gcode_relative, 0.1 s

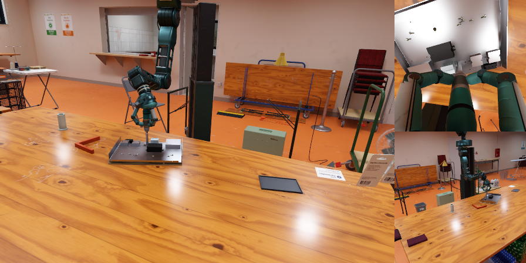R 209 354 116, 1 1 -100, 61 -80 0, 24, tips 0 -21 136, 18 11 136, -16 9 135. Base. Camera 199 1485 494, -19 -92 -34, -98 19 5

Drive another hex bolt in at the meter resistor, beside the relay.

G91 G1 X0.0 Y0.6 Z-0.2 A0.0 B0.0 C0.0 S9.0
